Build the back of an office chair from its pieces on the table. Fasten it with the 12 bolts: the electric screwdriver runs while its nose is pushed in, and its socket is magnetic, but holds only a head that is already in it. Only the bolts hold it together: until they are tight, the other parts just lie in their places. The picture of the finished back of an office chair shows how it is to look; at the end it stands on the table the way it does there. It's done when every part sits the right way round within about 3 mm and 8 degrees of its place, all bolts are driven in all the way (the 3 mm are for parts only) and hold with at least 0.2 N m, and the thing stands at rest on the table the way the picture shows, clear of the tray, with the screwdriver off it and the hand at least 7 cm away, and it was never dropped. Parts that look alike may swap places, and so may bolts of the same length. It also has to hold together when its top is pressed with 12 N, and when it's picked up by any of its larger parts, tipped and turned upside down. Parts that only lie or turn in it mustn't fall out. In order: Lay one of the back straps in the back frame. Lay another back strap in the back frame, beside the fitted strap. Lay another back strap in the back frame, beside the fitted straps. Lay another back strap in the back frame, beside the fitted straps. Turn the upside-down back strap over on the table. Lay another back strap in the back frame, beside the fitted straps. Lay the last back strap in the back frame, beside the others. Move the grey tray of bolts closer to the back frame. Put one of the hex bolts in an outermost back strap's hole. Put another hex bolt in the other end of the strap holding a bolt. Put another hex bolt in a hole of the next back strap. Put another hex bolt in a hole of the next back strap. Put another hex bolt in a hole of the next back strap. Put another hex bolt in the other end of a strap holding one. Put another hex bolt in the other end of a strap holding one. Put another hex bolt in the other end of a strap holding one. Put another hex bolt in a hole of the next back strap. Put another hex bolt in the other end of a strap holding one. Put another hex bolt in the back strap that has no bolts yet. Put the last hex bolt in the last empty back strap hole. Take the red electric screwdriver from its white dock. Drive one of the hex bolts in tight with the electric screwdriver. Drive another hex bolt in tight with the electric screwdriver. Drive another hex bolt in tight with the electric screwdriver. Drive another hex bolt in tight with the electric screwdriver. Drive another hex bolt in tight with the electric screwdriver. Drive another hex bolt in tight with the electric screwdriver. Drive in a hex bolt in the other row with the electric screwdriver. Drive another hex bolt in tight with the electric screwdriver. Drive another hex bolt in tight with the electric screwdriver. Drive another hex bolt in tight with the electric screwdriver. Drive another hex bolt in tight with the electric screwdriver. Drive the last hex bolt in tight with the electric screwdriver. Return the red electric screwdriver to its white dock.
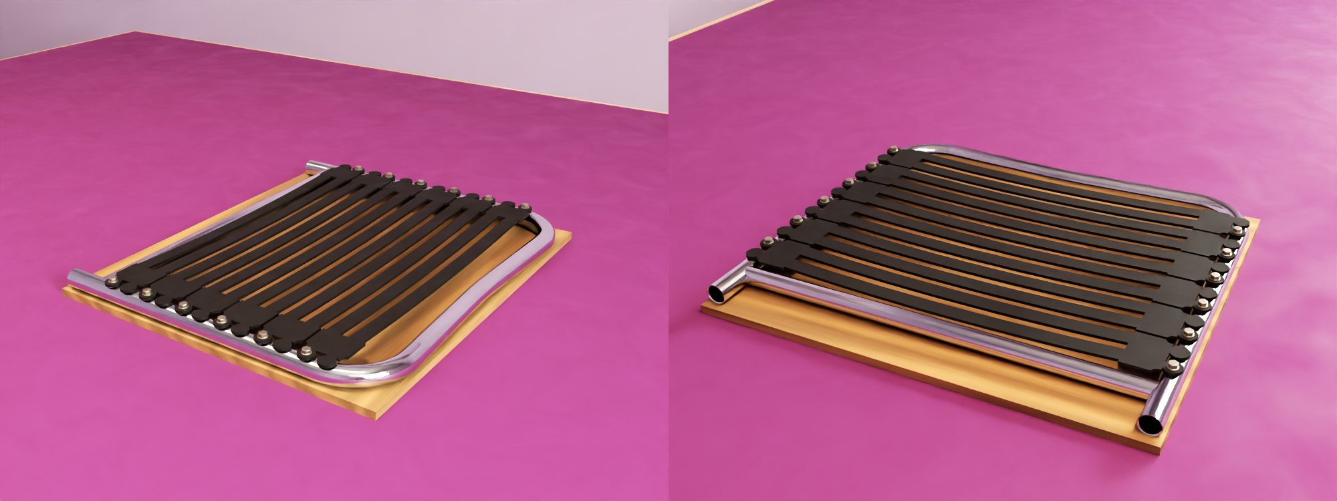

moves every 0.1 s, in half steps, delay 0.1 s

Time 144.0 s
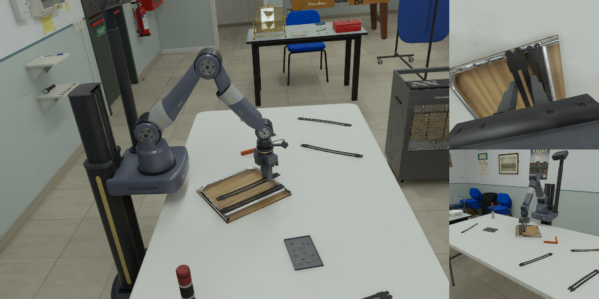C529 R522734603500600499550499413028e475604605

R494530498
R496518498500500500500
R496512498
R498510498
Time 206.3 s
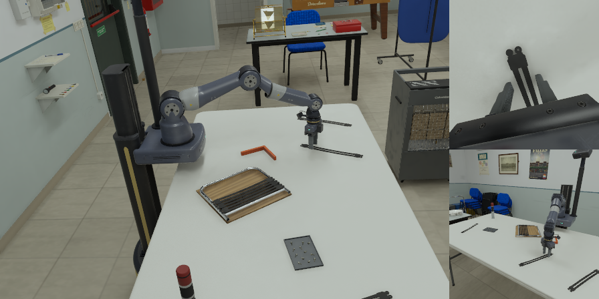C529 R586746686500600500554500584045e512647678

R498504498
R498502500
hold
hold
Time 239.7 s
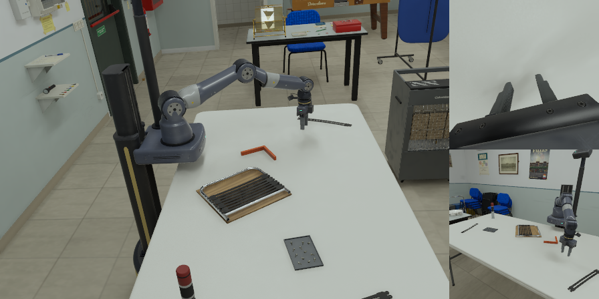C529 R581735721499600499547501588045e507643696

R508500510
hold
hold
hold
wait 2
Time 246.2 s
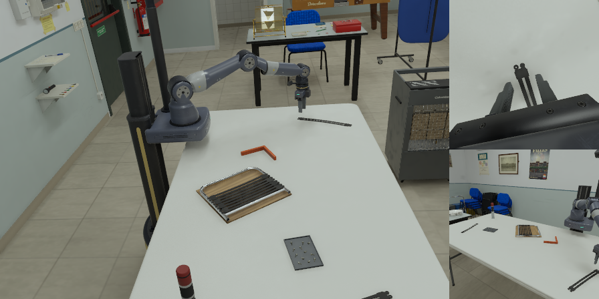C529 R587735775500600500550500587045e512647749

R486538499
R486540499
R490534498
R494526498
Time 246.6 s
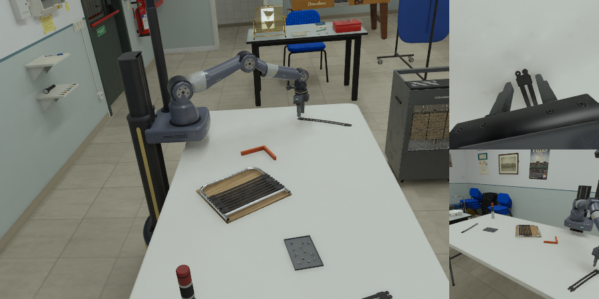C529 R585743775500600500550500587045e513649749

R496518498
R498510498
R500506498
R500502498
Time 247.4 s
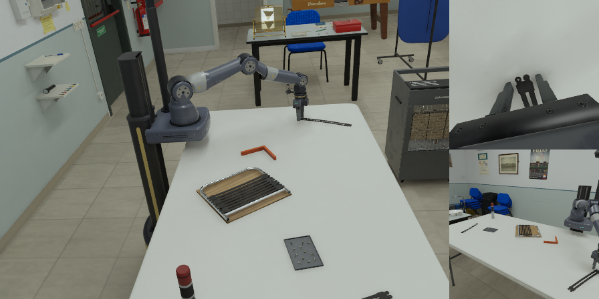C529 R585748775500600500550500587042e513652749

hold
R498500496500500500497
hold
R498500496500500500497
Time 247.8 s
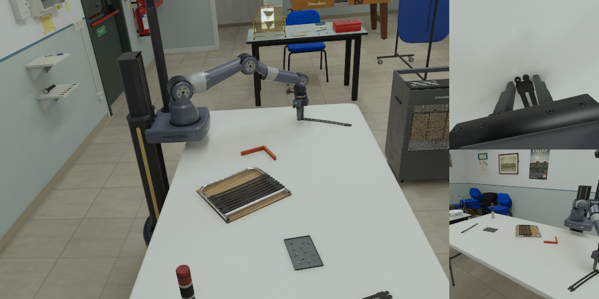C529 R585748775500600500550500586037e513652749

hold
R498500498500500500497
hold
R498500498500500500497
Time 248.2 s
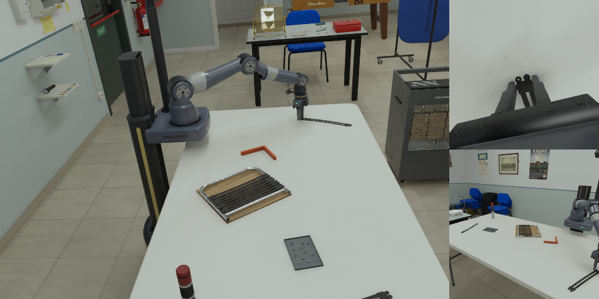C529 R585748774500600500550500586032e513652749

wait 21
R498496498
R498490496
R498472496
R498452494504504500500
R498432490518514503500
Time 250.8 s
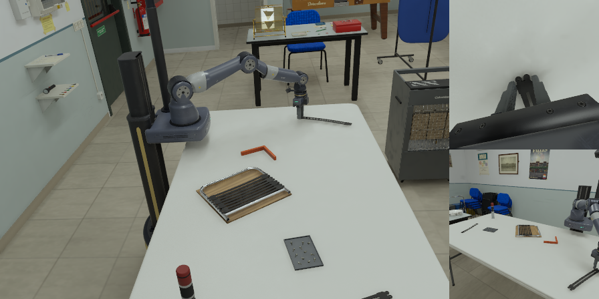C529 R585744774500600501551500586032e513650749

R497420484532524509500
R499408478541530512500
R499404474545532514500
R503398470545530512500
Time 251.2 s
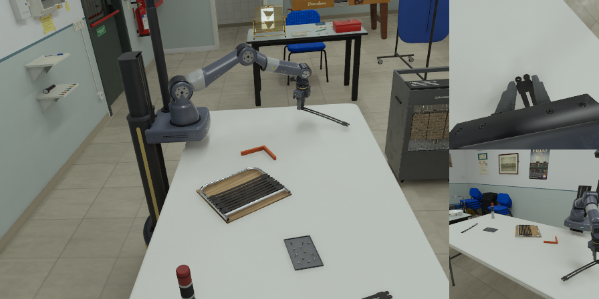C529 R585726770496597525566484573032e512637740

R507396468542526508500
R509398470542526506500
R511402474542524506500
R511404472544522504500
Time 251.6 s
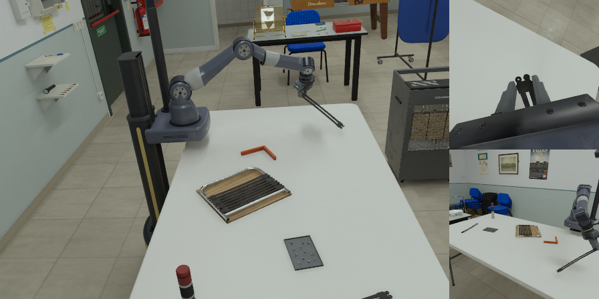C529 R586704764498583555581468550032e509625727

R511402466546524504500
R510410462548524506500
R510418460552524506500
R508428458554524508500
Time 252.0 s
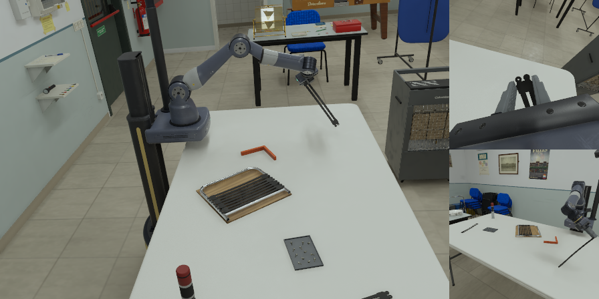C529 R589684757508559581589459521032e506619716

R504440460554524508500
R506456460554524510500
R510466458554524510500
R510480460553522512500
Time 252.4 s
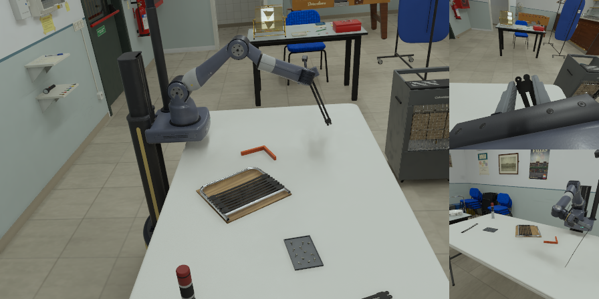C529 R591672748522523595592463488032e505619706

R508492460555522512500
R510506458553524512500
R510514458551524512500
R508518464545522512500
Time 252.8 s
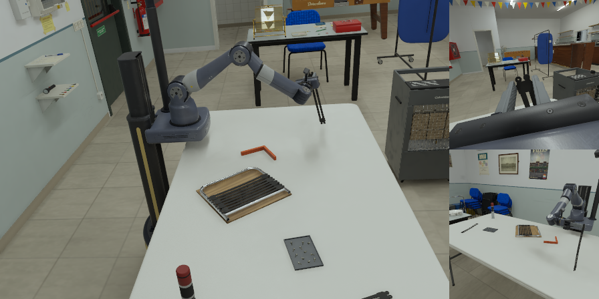C529 R594671739538488592590482460032e507624701

R507518472536520510500
R503514482524514507500
R499514488514508503500
R491512484
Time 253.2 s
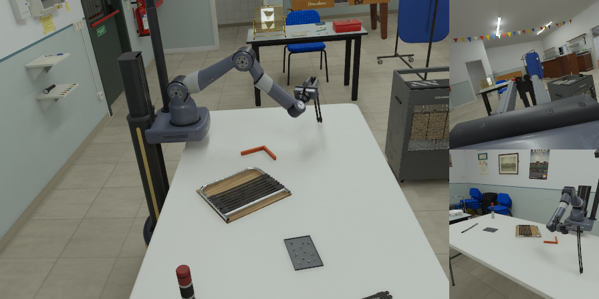C529 R596675733551470581584499447032e509631699

R485510475502500500500
R477512467
R472516463
R472522459
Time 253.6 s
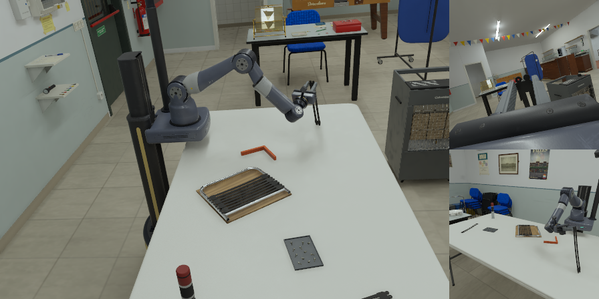C529 R592678727551469580584500446032e509632696

R470526453
R466536445496500502500
R459544440490500506500
R453554438482500511500
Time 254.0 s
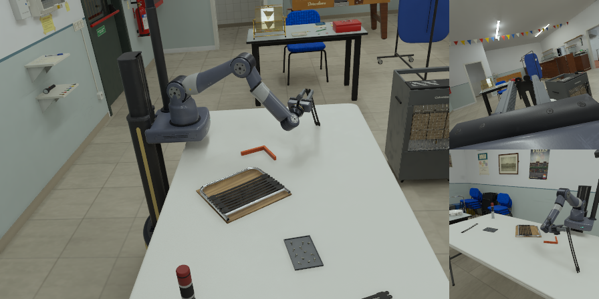C529 R585685716552470580584500446032e508634689

R449560438475500515500
R451564436469498521500
R457568434463498524500
R461576438457500526500
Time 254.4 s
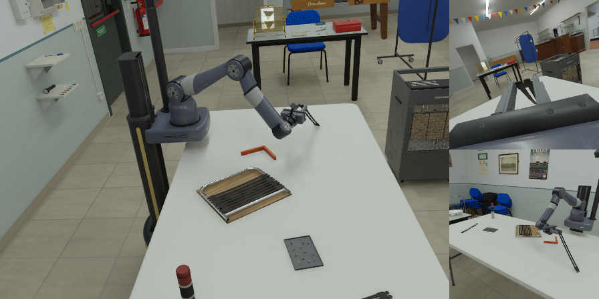C529 R575698702554493584584501446032e502633678

R466582445453500530500
R470584457451500532500
R474582465449500532500
R479584473447500532500
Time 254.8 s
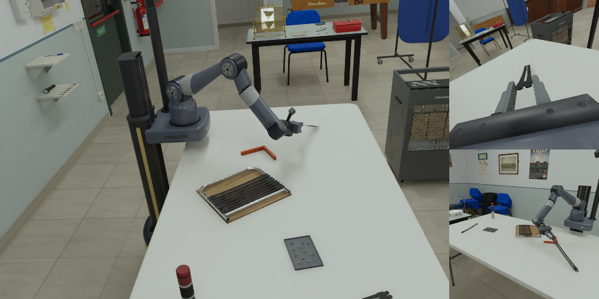C529 R568717691551534579584500446032e497630672

R483582477449500532500
R485576483451500530500
R485566487455500528500
R490554490459500526500
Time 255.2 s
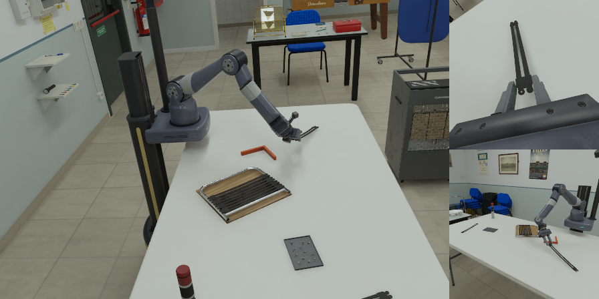C529 R565734686538571560584500446032e498626676

R496544494463500524500
R498534498471500517500
R496526500477500513500
R496516500484500511500
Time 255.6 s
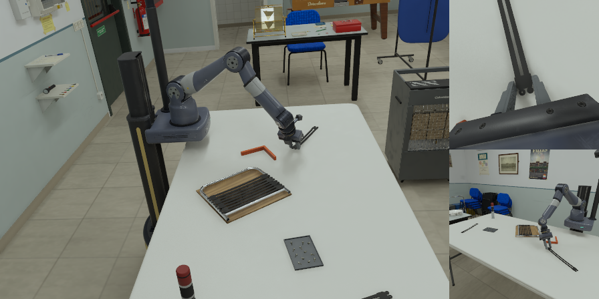C529 R564744684526588540584500446032e501626683

R498508500490500506500
R500504500
hold
hold
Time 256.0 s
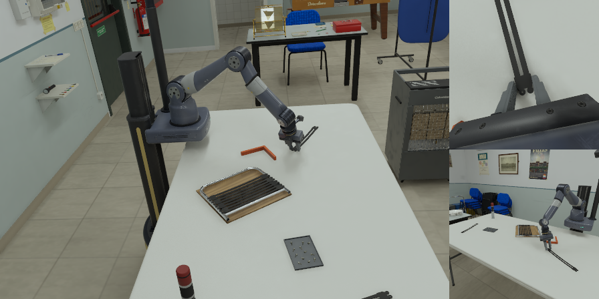C529 R564746684522591534584500446032e503626686

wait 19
R498498500500500500513
hold
hold
hold
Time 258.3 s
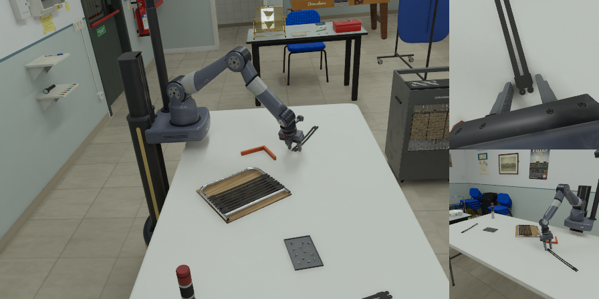C529 R564746684522591534584500446045e503626686

hold
R498492500
R498482502
R504472510498500502500
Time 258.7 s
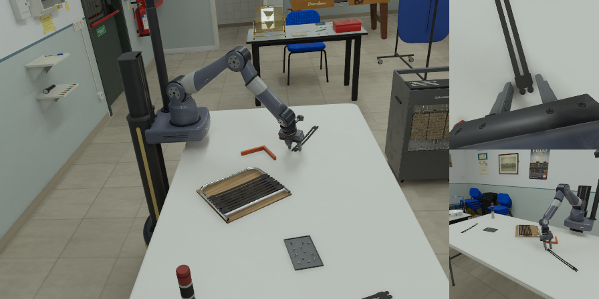C529 R564745684522591534584500446045e502626686

R511468520496500502500
R524468539492500504500
R535468559488500509500
R545470572484500511500
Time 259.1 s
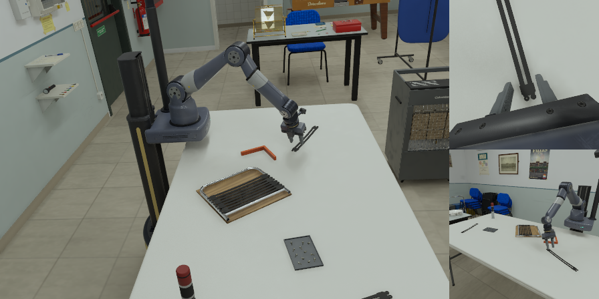C529 R568739691520593530584500446045e502622691

R549476576484500509500
R549482578484500509500
R545486578484500511500
R548488584484500511500
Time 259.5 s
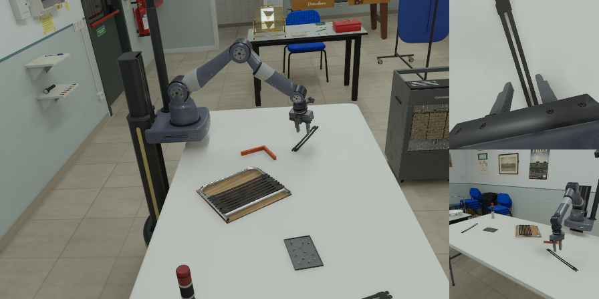C529 R579734707512598518584500446045e507622705

R548492582486500509500
R547498578484500509500
R547502574484500509500
R538506556488500507500
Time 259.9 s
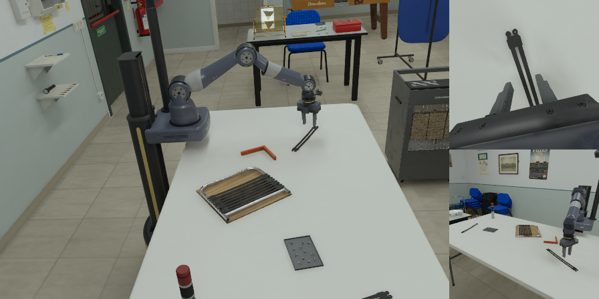C529 R590733725504600506584500446045e512631719

R528508541490500506500
R515508523494500504500
R507508514
R502502504498500500500
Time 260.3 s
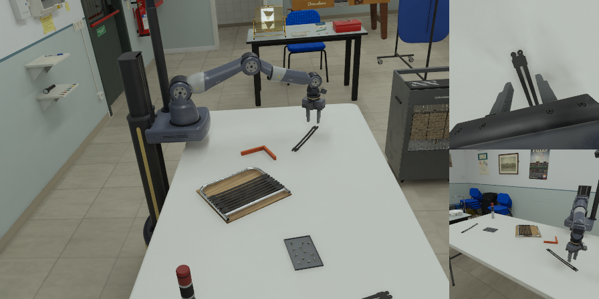C529 R596735733500600500584500445045e516645726

R500500500
hold
hold
hold
hold
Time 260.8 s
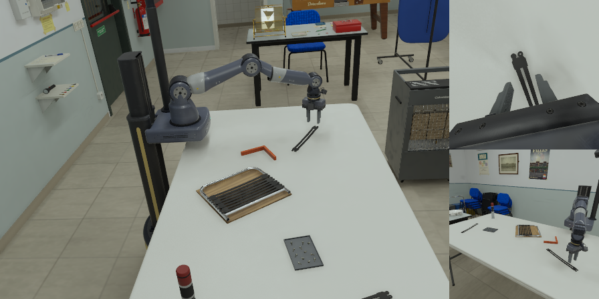C529 R596735734500600499584499445045e517647727

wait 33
R496508494
R492524490
R489536486502500500500
R491538488
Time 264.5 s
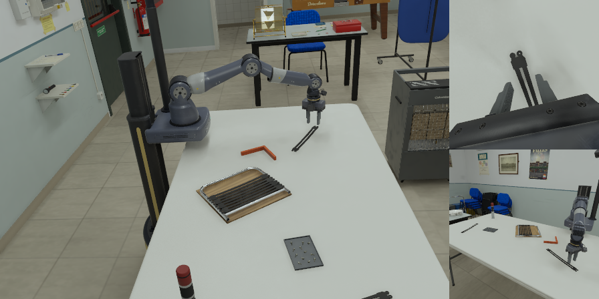C529 R595738733500600499584499446045e517647727

R494532492
R494524496
R494516498
R496508500
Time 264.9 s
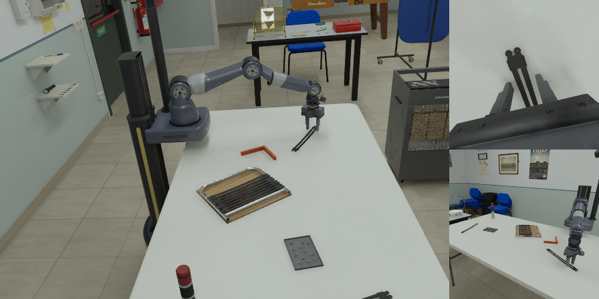C529 R594746731500600500584500446045e518650725

R498504502
R500502500
hold
R498500498
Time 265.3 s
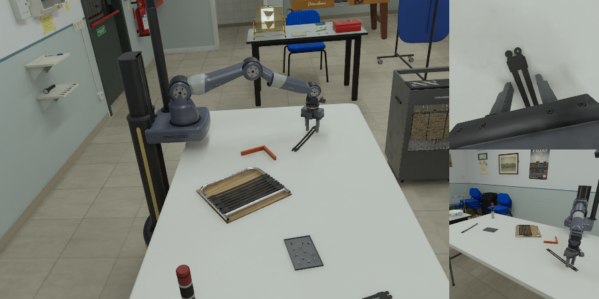C529 R594747731500600500584500446045e518651726

R498500498500500500494
hold
R498498500500500500494
hold
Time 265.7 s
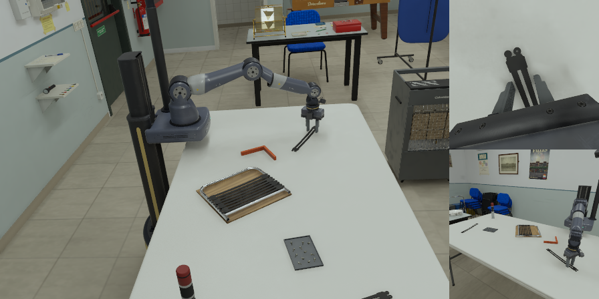C529 R594748731500600500584500446039e518652726

R498498500500500500494
hold
R498498498500500500494
hold
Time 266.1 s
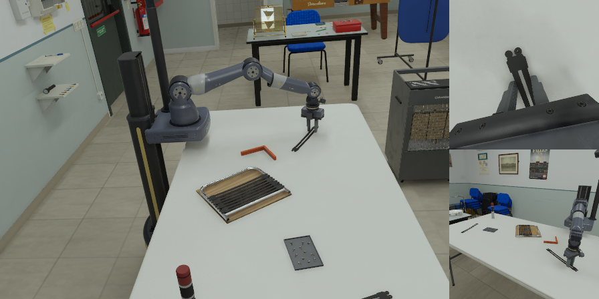C529 R594748731500600500584500446028e518652726

R498498498500500500494
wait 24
R498496500
R498492500
R496488496
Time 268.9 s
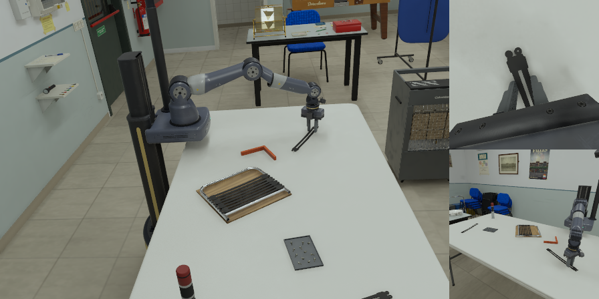C529 R594747731500600500584500446027e518652726

R489480488
R479474473500502500500
R464474453500506500500
R451476436500510500500
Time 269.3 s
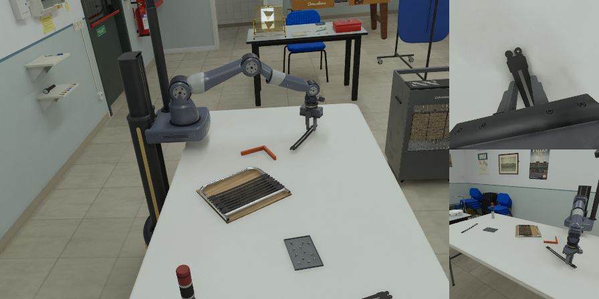C529 R591743727500600499583500445027e517646724

R445476430500510500500
R443478426500510500500
R443484426500510500500
R443486424500508500500
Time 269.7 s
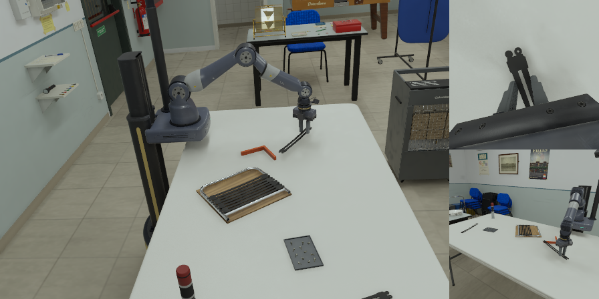C529 R579739712500600500579500438027e512630716

R439488423500508502500
R435488427500510502500
R433488427498510500500
R437486431498508500500
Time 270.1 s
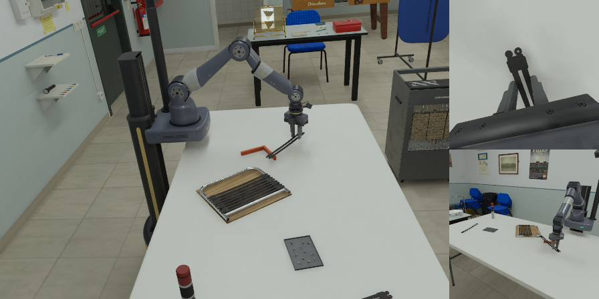C529 R566737695500600500574500433027e506620707

R439486429500508500500
R441486426500508500500
R441488428500508502500
R441490428500510502500
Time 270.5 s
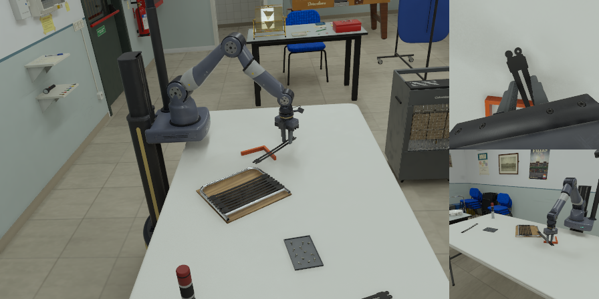C529 R553734680500600500570500429027e499613698

R437492425498510500500
R439494427498508500500
R441494424500508500500
R443494424500510500500
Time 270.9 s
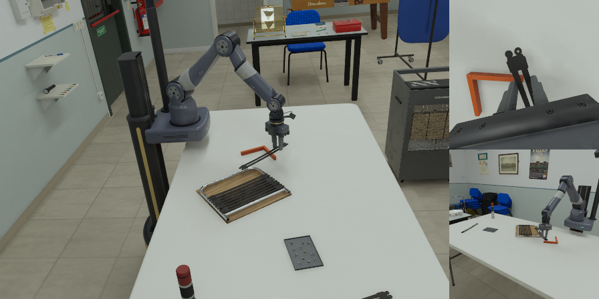C529 R539733663500600500565500424027e492609689

R441494422500510500500
R441496426498508500500
R441498426498510502500
R443498426500510502500
